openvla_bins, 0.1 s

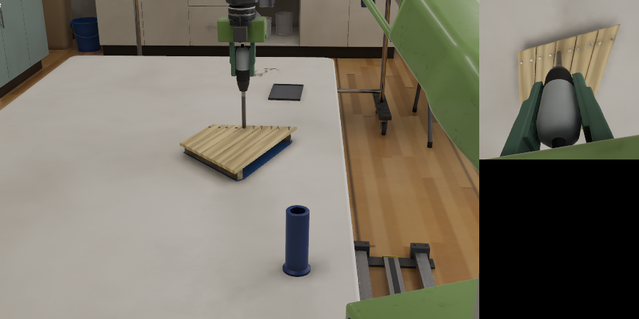R 8 -204 1621, 2 92 39, 99 3 -13, 32. Base. Camera 1381, -2 -92 -39

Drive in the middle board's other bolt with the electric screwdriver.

132 125 126 128 128 128 56 128 128 128
